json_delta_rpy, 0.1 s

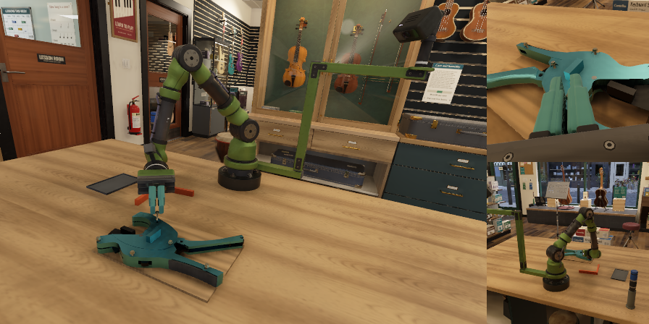R 417 -52 73, 73 62 -28, 65 -76 0, 8. Camera 854 318 388, -89 -32 -31, -37 93 9

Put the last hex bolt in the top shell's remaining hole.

{"arm": {"position": {"x": 0.5, "y": 0.1, "z": -2.2}, "grip": 0.00}}
